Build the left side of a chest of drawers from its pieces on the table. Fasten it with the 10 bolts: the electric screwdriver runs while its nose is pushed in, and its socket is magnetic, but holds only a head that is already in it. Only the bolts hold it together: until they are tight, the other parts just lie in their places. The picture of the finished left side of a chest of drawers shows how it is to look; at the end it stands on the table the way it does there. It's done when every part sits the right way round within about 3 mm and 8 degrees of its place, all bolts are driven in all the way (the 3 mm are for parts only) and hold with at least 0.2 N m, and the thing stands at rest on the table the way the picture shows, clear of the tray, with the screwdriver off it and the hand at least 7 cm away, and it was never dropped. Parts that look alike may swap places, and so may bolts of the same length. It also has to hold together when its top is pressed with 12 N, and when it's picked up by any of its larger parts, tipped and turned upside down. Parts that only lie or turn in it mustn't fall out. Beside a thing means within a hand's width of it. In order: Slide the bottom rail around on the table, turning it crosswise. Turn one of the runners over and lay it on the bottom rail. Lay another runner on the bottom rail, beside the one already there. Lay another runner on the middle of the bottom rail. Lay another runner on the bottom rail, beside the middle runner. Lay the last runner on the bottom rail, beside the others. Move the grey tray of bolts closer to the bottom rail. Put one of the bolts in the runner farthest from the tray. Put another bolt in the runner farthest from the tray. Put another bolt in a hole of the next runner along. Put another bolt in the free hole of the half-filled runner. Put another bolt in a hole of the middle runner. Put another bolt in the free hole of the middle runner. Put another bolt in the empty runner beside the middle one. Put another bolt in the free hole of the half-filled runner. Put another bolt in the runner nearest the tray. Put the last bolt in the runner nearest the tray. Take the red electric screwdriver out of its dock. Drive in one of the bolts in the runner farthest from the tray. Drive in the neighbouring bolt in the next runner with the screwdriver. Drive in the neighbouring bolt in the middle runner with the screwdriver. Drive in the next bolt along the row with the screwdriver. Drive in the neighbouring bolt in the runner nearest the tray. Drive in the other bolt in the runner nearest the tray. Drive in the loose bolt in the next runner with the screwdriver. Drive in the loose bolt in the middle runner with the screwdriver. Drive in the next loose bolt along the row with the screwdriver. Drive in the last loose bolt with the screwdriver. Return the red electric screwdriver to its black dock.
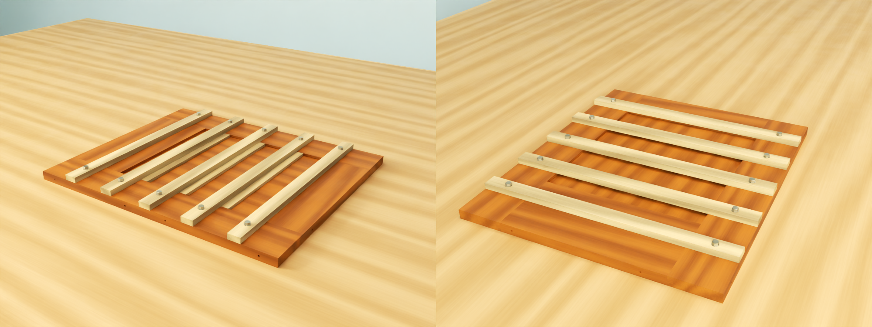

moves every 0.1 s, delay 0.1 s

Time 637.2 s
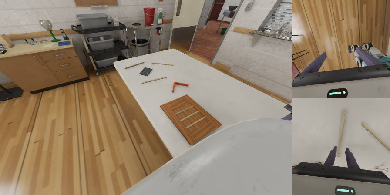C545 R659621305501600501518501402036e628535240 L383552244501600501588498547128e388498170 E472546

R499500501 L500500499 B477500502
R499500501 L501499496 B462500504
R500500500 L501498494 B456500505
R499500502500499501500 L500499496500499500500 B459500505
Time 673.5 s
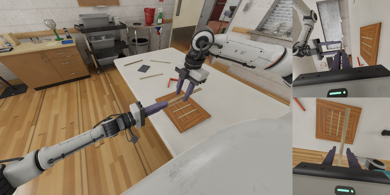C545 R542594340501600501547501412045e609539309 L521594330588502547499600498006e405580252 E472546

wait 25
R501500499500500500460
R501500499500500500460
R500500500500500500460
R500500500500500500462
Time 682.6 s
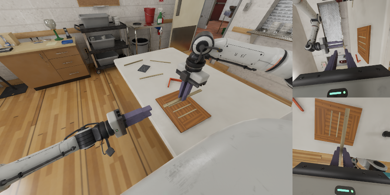C545 R546600341501600501547500412014e612541306 L501593319588502547499600498030e388574239 E472546

R520536509
R520536509501501500500
R520536510
R520537510
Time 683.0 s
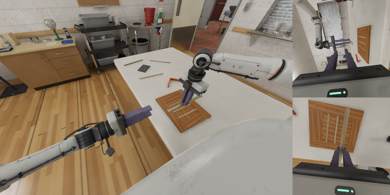C545 R553614345501600501545500411014e614542303 L501593319588502547499600498030e388574239 E472546

R519538510500501500500
R517536509
R515534507
R509528504
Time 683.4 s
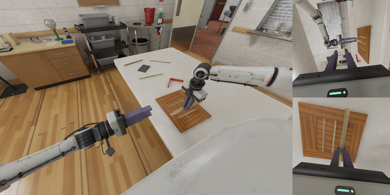C545 R562630349501600501544500410014e615544302 L501593319588502547499600498030e388574239 E472546

R504522502
R501515501
R500509500
R500504500
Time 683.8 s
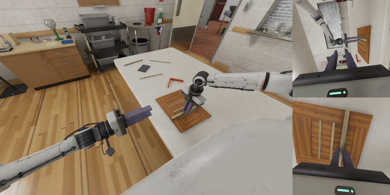C545 R564641350501600501545500410014e614546303 L501593319588502547499600498030e388574239 E472546

hold
hold
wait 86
R500501501
R500503501
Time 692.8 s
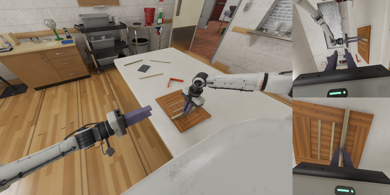C545 R564642350501600501544501410014e614546303 L501593319588502547499600498030e388574239 E472546

R500504500
R500504500
R500503501
R500503500
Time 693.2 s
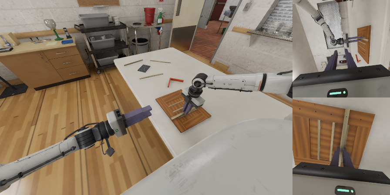C545 R564643350501600501544501410014e613546304 L501593319588502547499600498030e388574239 E472546

R500503500
R500503500500500501500
R500504500
hold
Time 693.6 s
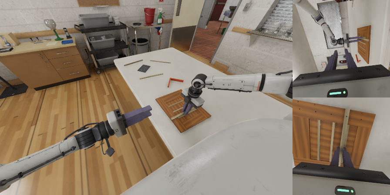C545 R564644351502600502544501410014e613546304 L501593319588502547499600499030e388574239 E472546

R500505500
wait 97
R500505500500500500515
R500505500500500500513
hold
hold
hold
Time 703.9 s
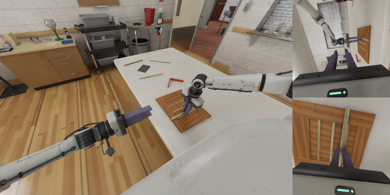C545 R564644351501600502544501410015e613546304 L501593319588502547499600499030e388574239 E472546

hold
R500501500
R500498500
R501492499500501500510
R504485499500503501500
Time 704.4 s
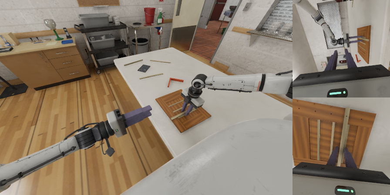C545 R564643350501600502544501410027e613546303 L501593319588502547499600498030e388574239 E472546

R508482496500507501500
R515485493500512500500
R521489490500518500500
R527491487500523500500
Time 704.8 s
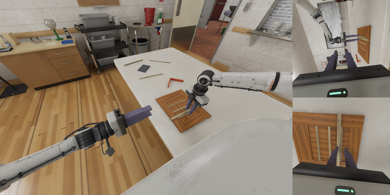C545 R569637348501600502531501405027e617544299 L501593319588502547499600499030e388574239 E472546

R530493484499526500500
R531494484499526500500e514493473
R531494485500525500500
R531493485500526500500
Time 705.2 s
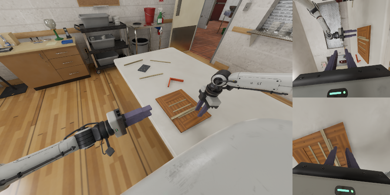C545 R582633342501600501493501400036e623538288 L501593319588502547499600498030e388573239 E472546

R531493485500527500500e510493473
R530494485499526500500
R530495486500525500500
R532495484500526499500
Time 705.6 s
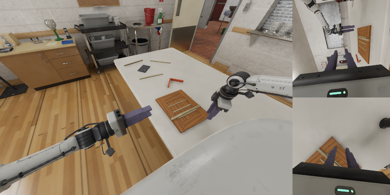C545 R594631336501600500455501411036e627537276 L501594319588502547499600499030e388574239 E472546

R531493485500526500500
R530493486499525500500
R530494486499525500500e502497477
R531494485500526500500
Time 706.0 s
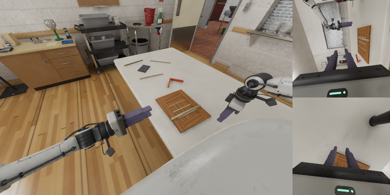C545 R608628329501600499424501435036e629533265 L501594319588502547499600499030e388574239 E472546

R531494484500526499500
R531494485500526499500
R530494486500526500500e500498481
R531494485500526500500
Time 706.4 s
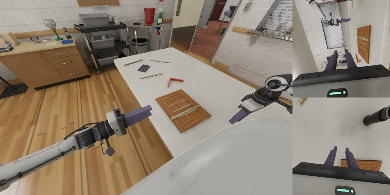C545 R621625323501600499405501470036e629530255 L501593319588502547499600498030e388574239 E472546

R531494485500526500500
R530494485499525500500
R529493486499524500500
R528494487500523499500e498500489
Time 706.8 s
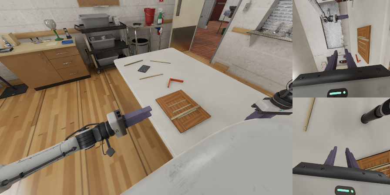C545 R636623316500600498401500513036e629530246 L501595319588502547499600499030e389575239 E472546

R524495489500520499500
R516496493500514500500
R509497496500507500500
R504500498
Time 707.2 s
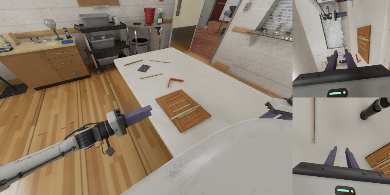C545 R644620313500600498406501535036e628529244 L501593319588502547499600498030e388574239 E472546

hold
hold
R500500500500500500500
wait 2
B493500500
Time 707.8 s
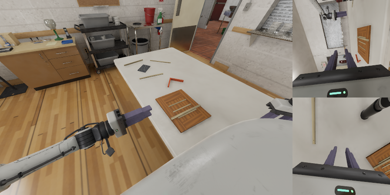C545 R644620313500600498406501535036e628529244 L501593319588502547499600498030e388574239 E472546

B479500500
R500500499 B463500500
B452500500
B449500500
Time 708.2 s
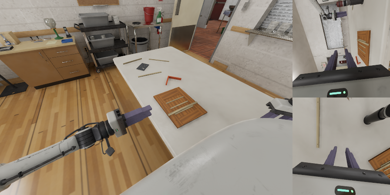C545 R644620313500600498406501535036e628529244 L501593319589502546499600499030e388574239 E472546

B453500500
B463500500
B478500500
hold
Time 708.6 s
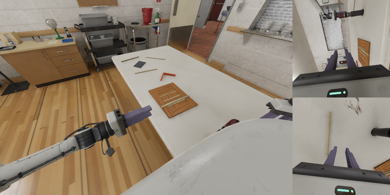C545 R644620313500600499406501535036e627529245 L501593319588502547498600499030e387574241 E472546

R499500502 L499501502500500500500
hold
hold
hold
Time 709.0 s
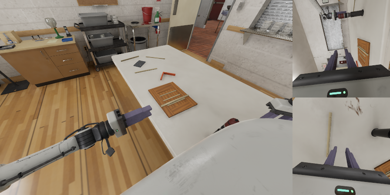C545 R644620313500600498406501535036e628529243 L501593319588502547498600499030e388574239 E472546

hold
hold
L500500500
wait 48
R503503498
R509508496
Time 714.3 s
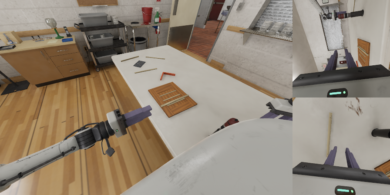C545 R644620313500600498406501535036e628529244 L501593319588502547498600499030e388574239 E472546

R516516493
R523524490
R528528487
R529529487
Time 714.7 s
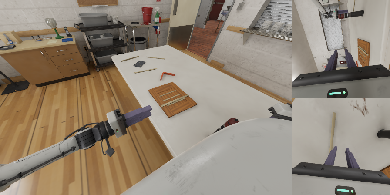C545 R651627310500600498406501535036e629531244 L501593319588502547498600499030e388574239 E472546

R524527489e502517503
R517523492
R510520495
R504517498
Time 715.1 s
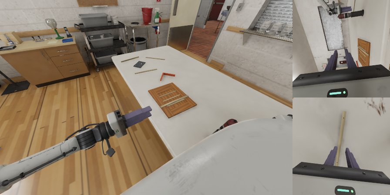C545 R661640305500600498406500535036e629540247 L501595319588502547498600499030e389575239 E472546

R501513500
R500511500
R501508500
R500505500
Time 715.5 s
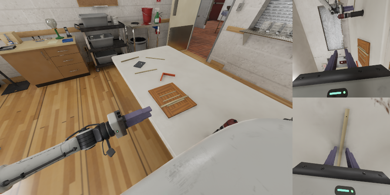C545 R662647305500600498406501535036e630543249 L501595319588502547498600499030e389575239 E472546

R499503500
hold
R500500500
hold
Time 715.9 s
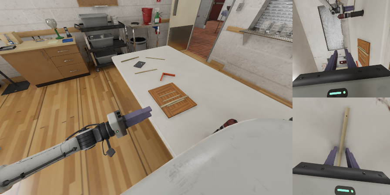C545 R662648305500600498406501535036e630543249 L501595319588502547498600499030e389575239 E472546

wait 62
R500500500500500500464
hold
hold
hold
hold
hold
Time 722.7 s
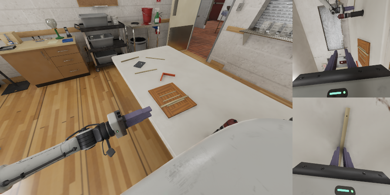C545 R662648305500600498406501535014e630543249 L501595319588502547498600499030e389575239 E472546

hold
R500498500
R500494500
R499489501500501500500
R498485503
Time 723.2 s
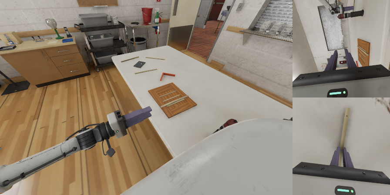C545 R662646305500600498406501535014e630542249 L501595319588502547498600499030e389575239 E472546

R493484508500502500500
R487485515500504500500
R480490523500505500500
R475494530500507500500e501499517
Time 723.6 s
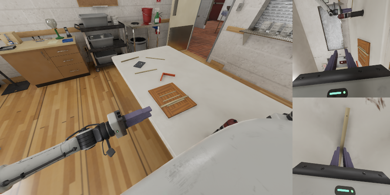C545 R658640310501600499408501539014e630538249 L501595319588502547498600499030e389575239 E472546

R473497533500507500500
R472498533500507500500
R471499534500508501500
R470500536500508501500
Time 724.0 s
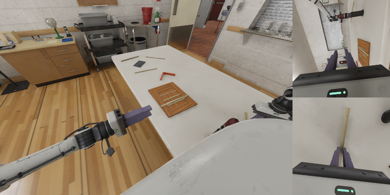C545 R646637324500600498413501549014e630536257 L501593319588502547498600499030e388574239 E472546

R470500537500508500500e497505529
R469499537500508500500 Le502497499
R469498536500508500500e495505530
R469499535501508500500
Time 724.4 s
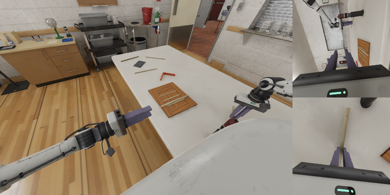C545 R633638340500600498420501559014e629538271 L501595319588502547499600499030e389576239 E472546

R467500532501508500500
R464499527500508500500
R460499522500508500500
R457499518500508500500
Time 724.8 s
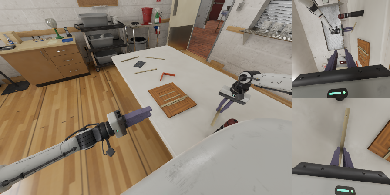C545 R618637353500600498428501569014e625540283 L501595319588502547499600499030e389575239 E472546

R456498515500508500500
R455498514500508500500
R455499514500509500500
R455499514500509500500
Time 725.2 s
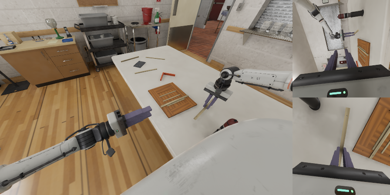C545 R598637360500600498437501577014e621541292 L501595319588502547498600499030e389575239 E472546

R457498514500508501500e485501524
R459498513500507501500
R459500512500507500500
R458501512500508500500
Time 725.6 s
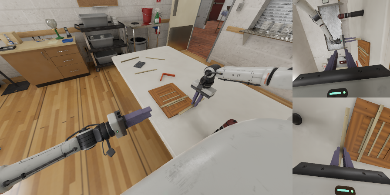C545 R580637366499600498447501585014e615543302 L501596319588502547498600499030e389575239 E472546

R463504512501507500500e480501522
R471507509501505500500
R481511506500503501500
R490513503500502500500
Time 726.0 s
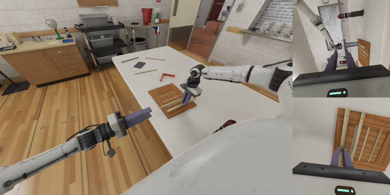C545 R565641371499600499455501589014e606546312 L501597319588502547498600499030e389576239 E472546

R496511501
R499507500
R500504500
hold
